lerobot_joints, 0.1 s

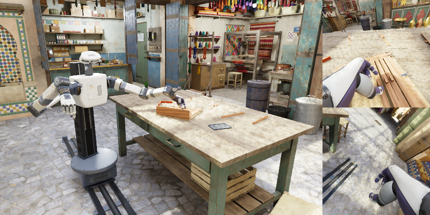R joints 59 64 -24 98 58 -97 29, 561 -460 183, 0 0 -100, 97 -26 0, 21, tips 15 22 125, 15 72 125, 7 43 75, -10 40 66, -21 39 59. L joints 66 33 -41 57 8 -93 112, 739 480 56, 47 9 -88, 17 -98 -1, 22, tips 15 -20 125, 15 -72 126, 7 -44 74, -10 -40 66, -21 -39 60. Torso joints 508. Base. Camera 1794 -1093 609, -62 74 -28, 77 64 -1
{"right_j1.pos": 58.8, "right_j2.pos": 64.0, "right_j3.pos": -24.0, "right_j4.pos": 98.0, "right_j5.pos": 57.7, "right_j6.pos": -96.7, "right_j7.pos": 29.1, "right_grip.pos": 22, "right_thumb_x.pos": 14.7, "right_thumb_y.pos": 22.0, "right_thumb_z.pos": 124.6, "right_index_x.pos": 14.8, "right_index_y.pos": 72.2, "right_index_z.pos": 125.3, "right_middle_x.pos": 6.7, "right_middle_y.pos": 43.4, "right_middle_z.pos": 74.6, "right_ring_x.pos": -9.9, "right_ring_y.pos": 40.0, "right_ring_z.pos": 66.3, "right_little_x.pos": -21.0, "right_little_y.pos": 38.8, "right_little_z.pos": 59.4, "left_j1.pos": 66.0, "left_j2.pos": 32.9, "left_j3.pos": -41.3, "left_j4.pos": 57.5, "left_j5.pos": 8.2, "left_j6.pos": -92.8, "left_j7.pos": 112.5, "left_grip.pos": 23, "left_thumb_x.pos": 14.8, "left_thumb_y.pos": -20.5, "left_thumb_z.pos": 124.7, "left_index_x.pos": 15.0, "left_index_y.pos": -72.0, "left_index_z.pos": 125.6, "left_middle_x.pos": 6.5, "left_middle_y.pos": -43.7, "left_middle_z.pos": 74.5, "left_ring_x.pos": -9.7, "left_ring_y.pos": -40.4, "left_ring_z.pos": 65.8, "left_little_x.pos": -21.0, "left_little_y.pos": -39.2, "left_little_z.pos": 59.7, "t1.pos": 507.9, "forward.pos": 0.0, "left.pos": 0.0, "turn_left.pos": 0.0}

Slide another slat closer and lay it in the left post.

{"right_j1.pos": 58.8, "right_j2.pos": 63.9, "right_j3.pos": -24.1, "right_j4.pos": 98.0, "right_j5.pos": 57.7, "right_j6.pos": -96.7, "right_j7.pos": 29.1, "right_grip.pos": 22, "right_thumb_x.pos": 14.8, "right_thumb_y.pos": 21.9, "right_thumb_z.pos": 124.6, "right_index_x.pos": 14.8, "right_index_y.pos": 72.1, "right_index_z.pos": 125.3, "right_middle_x.pos": 6.6, "right_middle_y.pos": 43.4, "right_middle_z.pos": 74.7, "right_ring_x.pos": -9.9, "right_ring_y.pos": 40.1, "right_ring_z.pos": 66.6, "right_little_x.pos": -21.0, "right_little_y.pos": 38.9, "right_little_z.pos": 59.3, "left_j1.pos": 66.7, "left_j2.pos": 32.9, "left_j3.pos": -41.1, "left_j4.pos": 57.6, "left_j5.pos": 8.2, "left_j6.pos": -93.5, "left_j7.pos": 111.9, "left_grip.pos": 23, "left_thumb_x.pos": 14.7, "left_thumb_y.pos": -21.0, "left_thumb_z.pos": 124.7, "left_index_x.pos": 14.9, "left_index_y.pos": -71.7, "left_index_z.pos": 125.6, "left_middle_x.pos": 6.5, "left_middle_y.pos": -43.9, "left_middle_z.pos": 74.6, "left_ring_x.pos": -9.7, "left_ring_y.pos": -40.8, "left_ring_z.pos": 65.1, "left_little_x.pos": -21.3, "left_little_y.pos": -39.2, "left_little_z.pos": 59.5, "t1.pos": 507.9, "forward.pos": 0.0, "left.pos": 0.0, "turn_left.pos": 0.0}
